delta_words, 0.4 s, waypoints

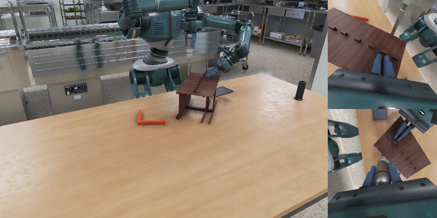R 138 292 1333, 1 100 1, 66 0 -75, 34. L 242 451 1306, -77 64 3, 5 0 100, 9. Base. Camera 621, 0 45 89, 100 0 0

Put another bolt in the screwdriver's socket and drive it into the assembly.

R down 6 close 34 L down 4 away 1 tipaway 0 open 1 B500500500
